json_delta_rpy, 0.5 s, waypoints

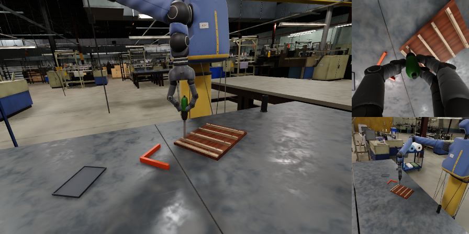R 734 -449 183, -1 3 -100, 26 97 3, 15, tips 0 -20 175, 15 22 178, -15 15 177. Base. Camera 1408 -690 374, -91 27 -31, 30 95 -6

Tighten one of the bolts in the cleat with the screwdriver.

{"arm": {"position": {"x": -0.4, "y": -0.5, "z": -2.3}, "rotation": {"roll": 0.2, "pitch": 0.0, "yaw": 0.7}, "grip": 0.00, "thumb": {"thumb_x": 0.0, "thumb_y": 22.8, "thumb_z": -10.5}, "index": {"index_x": 0.0, "index_y": -24.8, "index_z": -10.0}, "middle": {"middle_x": 0.0, "middle_y": -12.9, "middle_z": -5.0}}, "base": {"forward": -0.1, "left": 0.6, "turn_left": 0.0}}
